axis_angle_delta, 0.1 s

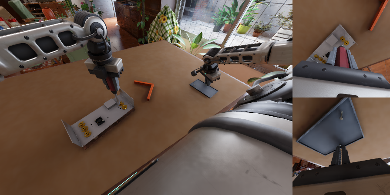R 288 -640 21, -13 -38 -91, 96 -30 -1, 5. L 432 -88 162, 0 -1 -100, -70 -71 0, 28. Base. Head -33 50. Camera 105 -42 447, 54 -35 -77, -55 -84 0

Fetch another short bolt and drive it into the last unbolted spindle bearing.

right position: 0.1 0.6 0.0; rotation: -0.17 0.23 0.96 0.1; gripper: 0.8
left position: 0.0 0.0 0.1; gripper: 0.0
base: 0.0 0.0 0.0
head: 0.1 -0.1
